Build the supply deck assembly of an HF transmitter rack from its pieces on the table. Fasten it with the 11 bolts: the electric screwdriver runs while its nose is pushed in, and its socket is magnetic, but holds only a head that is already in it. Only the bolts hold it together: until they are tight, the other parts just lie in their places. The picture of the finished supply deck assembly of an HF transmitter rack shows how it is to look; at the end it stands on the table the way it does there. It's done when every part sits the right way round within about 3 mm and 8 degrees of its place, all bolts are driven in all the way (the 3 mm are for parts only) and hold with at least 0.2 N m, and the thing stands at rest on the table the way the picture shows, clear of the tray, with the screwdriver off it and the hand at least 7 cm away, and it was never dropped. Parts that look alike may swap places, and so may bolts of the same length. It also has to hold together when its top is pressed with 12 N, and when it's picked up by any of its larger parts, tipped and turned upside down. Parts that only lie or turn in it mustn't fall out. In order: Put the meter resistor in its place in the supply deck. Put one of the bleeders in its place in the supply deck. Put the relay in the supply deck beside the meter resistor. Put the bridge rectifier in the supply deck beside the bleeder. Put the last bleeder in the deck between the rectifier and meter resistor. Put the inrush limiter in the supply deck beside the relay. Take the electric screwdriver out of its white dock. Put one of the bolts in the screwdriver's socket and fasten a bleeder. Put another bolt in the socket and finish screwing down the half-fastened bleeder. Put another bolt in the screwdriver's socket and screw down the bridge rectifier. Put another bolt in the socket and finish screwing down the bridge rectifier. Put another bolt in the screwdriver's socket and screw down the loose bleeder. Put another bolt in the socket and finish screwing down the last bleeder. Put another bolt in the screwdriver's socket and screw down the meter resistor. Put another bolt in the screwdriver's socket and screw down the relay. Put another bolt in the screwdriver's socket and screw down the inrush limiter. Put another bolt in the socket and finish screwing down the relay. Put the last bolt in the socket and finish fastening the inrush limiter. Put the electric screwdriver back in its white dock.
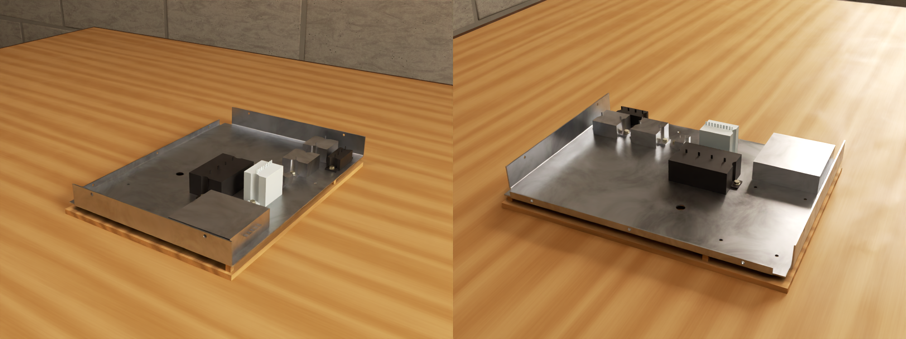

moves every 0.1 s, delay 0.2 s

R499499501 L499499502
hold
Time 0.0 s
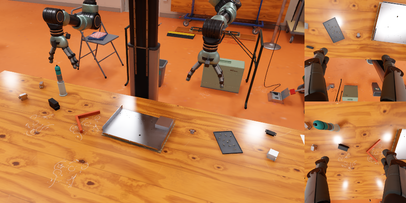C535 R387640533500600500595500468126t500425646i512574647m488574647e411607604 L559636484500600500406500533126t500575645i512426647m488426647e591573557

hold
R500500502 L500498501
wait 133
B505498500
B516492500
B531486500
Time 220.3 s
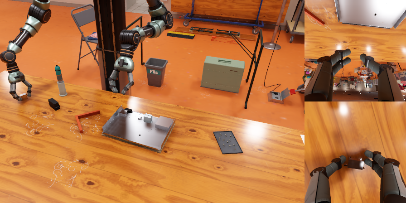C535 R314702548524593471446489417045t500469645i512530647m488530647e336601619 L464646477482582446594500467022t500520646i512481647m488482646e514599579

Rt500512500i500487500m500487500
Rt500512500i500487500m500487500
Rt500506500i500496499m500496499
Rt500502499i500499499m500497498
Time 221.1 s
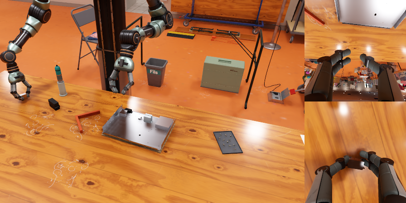C535 R313702548524593471446489417023t500479645i512517645m488521647e336601618 L464646478482582446594500467022t500520646i512481647m488482646e514599579

Ri500498500m500491498
hold
Rt500506498
Ri500499500
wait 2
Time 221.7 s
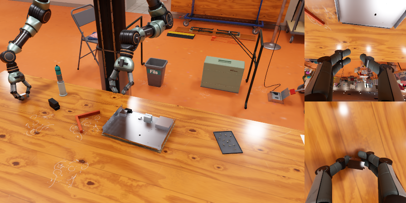C535 R313702548524593471446489417020t500480644i512513644m488521647e336601618 L464646478482582446594500467022t500520646i512481647m488482646e514599579

Rt500507498
hold
hold
Rm500490497
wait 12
Lm500499500
R501495501 L498500501502497502500t500509500i500491500m500491500
R501489501t500506499 L494501501504492505500t500513500i500487500m500486500
R500481501 L489502500508486510500
R500475501i500499500 L485503500511481514500
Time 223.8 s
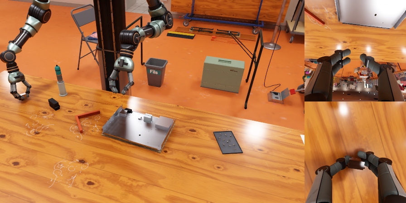C535 R314701548524593471446488417020t500480645i512513644m488521647e335601620 L463646478482583447595502470030t500524646i512477647m488477646e512600579

R503471499t500507498m500489497 L482504500513477515500
R508469494500500499500 L481505501515476516500
R515474487499499497500i500499500 L481504500516475516500
R523484481498499496500 L482504500516475516500
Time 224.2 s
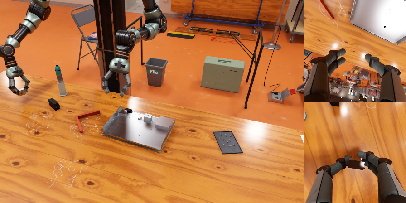C535 R314690548524593471446488417020t500480645i512513644m488521647e333598627 L456648477479587455597524501048t500533646i512468647m488468646e502605575

R527490476498498495500 L481505500516475516500
R528493476498498495500 L482505500516475515500
R529493475497498494500 L481505500517475514500
R528493477497497494500 L482505500517475514500
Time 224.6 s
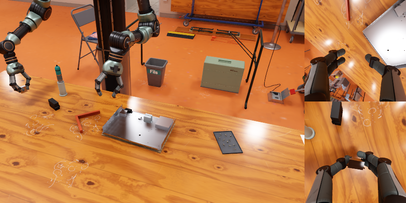C535 R324684539530591470447490416019t500480645i512512644m488521647e337601623 L448650478473591468581540543048t500533646i512468647m488468646e494607569

R528493477497497495500 L481504500518475514500
R529493477497497495500 L481504500519475513500
R529493476497496494500 L482504500519475512500
R529494477497496494500 L481505500520475512500
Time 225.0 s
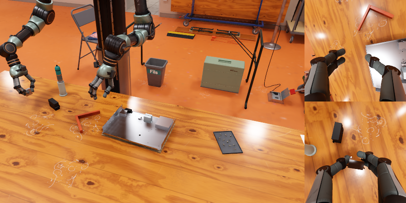C535 R336681529538587468449490415019t500480645i512512644m488521647e344605616 L440653477464591480551537578048t500533646i512468647m488468646e488608563

R527494477497496494500 L481505500521476511500
R526494477496495494500 L481504500521477510500
R527494476496495494500 L481504501522476510500
R527494477497495495500 L481505501522477509500
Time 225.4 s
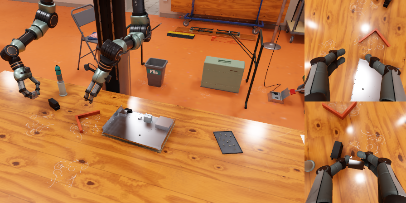C535 R348679518548581466454491412019t500480645i512512644m488521647e350607607 L431655477455589493513515598048t500533646i512468647m488468646e484608556

R528493476496494495500 L481505501523477509500
R529493477496494494500 L480505500524478508500
R528493478496494494500 L481505500524479507500
R527493477496493494500 L481505500524479506500
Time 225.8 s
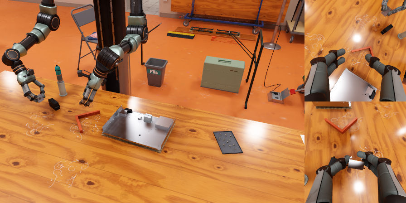C535 R358677509556576466459489409019t500480645i512512644m488521647e354608599 L423657478445584503483486597048t500533646i512468647m488468646e481607552

R528493476495493494500 L480506501526479506500
R527494477495493494500 L480506501526481506500
R527494478495493495500 L480505500527482505500
R527493478495492495500 L479505500528482504500
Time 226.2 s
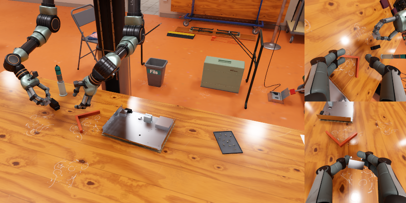C535 R370674498565568468467487406019t500480645i512512644m488521647e358606588 L415660478435575514458450576048t500533646i512468647m488468646e477606545

R525493480496493495500 L479506501527484503500
R521494482496494496500 L478509502526486503500
R516495486497495497500 L479510504518490502500
R512496490498496498500 L480510506509495501500
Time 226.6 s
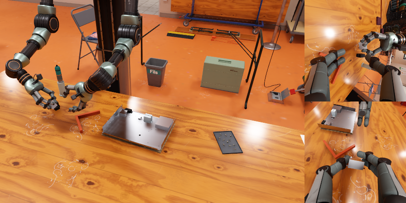C535 R383672487575560471477482404019t500480645i512512644m488521647e360602572 L404663478425561525446422531048t500533646i512468647m488468646e470602534

R508497494 L486507506503498500500
L494502504
R500499502499500500500
R500499502
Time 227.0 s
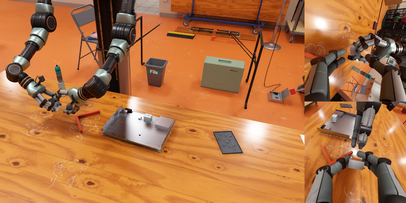C535 R387671483577557474482480404019t500480645i512512644m488521647e360599567 L397667480422556528446417516048t500533646i512468647m488468646e466601532

R500499501500500500500
hold
hold
hold
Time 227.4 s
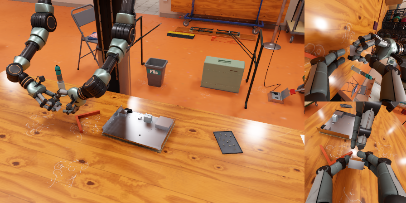C535 R387671483578557473482480404019t500480645i512512644m488521647e360599567 L397667480422557528446418517048t500533646i512468647m488468646e466601533

L501499501
hold
hold
hold
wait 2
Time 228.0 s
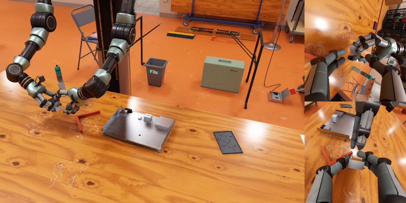C535 R387671483578557473482480404019t500480645i512512644m488521647e360599567 L397667480422557528446418517048t500533646i512468647m488468646e467601532

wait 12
L498500502500500499500
L491503503500500497500
L485506504501501496500
L484509505501501497500
L486509505
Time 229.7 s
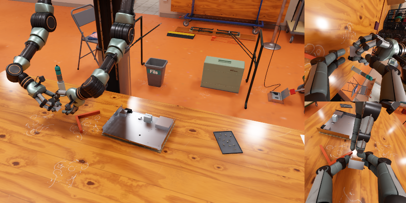C535 R387671483577557473482480404019t500480645i512512644m488521647e360599567 L394669481425559528443419516048t500533646i512468647m488468646e463600531

L490507505
L494504504
L497501503
hold
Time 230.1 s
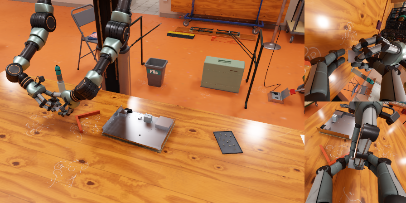C535 R387671483578557473482480404019t500480645i512512644m488521647e360599567 L389673482425560529442420516048t500533646i512468647m488468646e460598529

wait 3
L501499501
hold
Lt500497500i500503500m500502500
Lt500489500i500512500m500511500
Lt500488500i500513500m500512500
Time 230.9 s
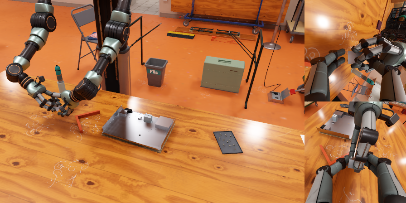C535 R387671483578557473482480404019t500480645i512512644m488521647e360599567 L389673482425560529442420516047t500533646i512469647m488468646e460598529

Lt500488500i500512500m500512500
Lt500499500i500501499m500505500
Lt500494498i500506498m500503499
Lt500487495i500511496m500507497
Lt500481493i500515495m500511496
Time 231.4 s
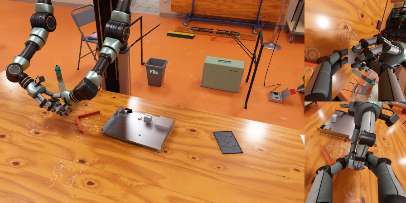C535 R387671483578557473482480404019t500480645i512512644m488521647e360599567 L389673482425560529442420516031t500525647i512477648m488477647e460598529

Lm500512496
Li500515495
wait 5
Rt500504499m500494498
Rt500501500m500499500
Rt500499500i500501500m500501500
Rt500497500i500503500m500503500
Rt500496500i500505500m500504500
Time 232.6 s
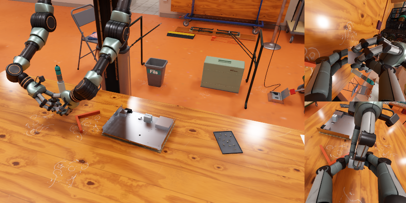C535 R387671483578557473482480404020t500480645i512512644m488522647e360599567 L389673482425560529442420516029t500523646i512477647m488477646e460598529

Rt500493500i500511501m500507500 Lm500512496
Rt500489500i500517502m500510500
Ri500515502m500507500
Rt500494500i500510501m500504499
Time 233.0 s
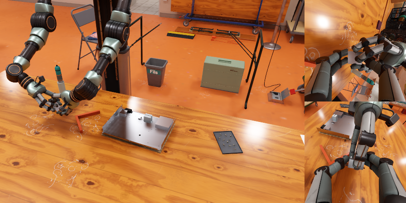C535 R387671483578557473482480404029t500475646i512517645m488526647e360599567 L389673482425560529442420516029t500523646i512477647m488477646e460598529

Ri500505500
hold
hold
hold
